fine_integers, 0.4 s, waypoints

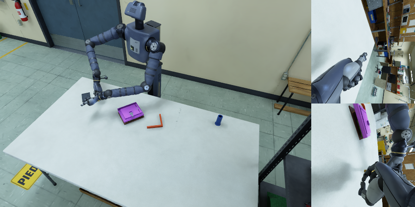R 554 -82 822, 53 -6 -84, 15 99 3, 0, tips 17 37 106, 19 53 108, 6 45 63, -10 43 56, -22 42 51. L 698 -28 948, 44 -88 18, -70 -21 68, 0, tips 65 -95 80, 22 -32 66, 5 -29 62, -11 -29 62, -28 -38 71. Base. Camera 1104 1195 2042, -51 -49 -71, -69 72 0
55444,-8163,82164,2011,25671,-224,0,1749,3725,10589,1908,5341,10782,616,4454,6305,-997,4308,5589,-2174,4226,5086,69825,-2784,94790,14558,-2536,10462,0,6511,-9539,7956,2212,-3194,6564,504,-2892,6239,-1123,-2867,6227,-2776,-3816,7137,0,0,0

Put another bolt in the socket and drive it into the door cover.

55116,-7123,81424,-534,25686,596,0,1841,4092,10372,1977,4948,10569,616,4462,6307,-1008,4334,5566,-2137,4230,5098,69814,-2785,94841,14601,-2522,10427,0,6339,-9638,7974,2183,-3501,6213,564,-3287,5797,-1135,-3003,5804,-2780,-3829,6917,-2,2,-5
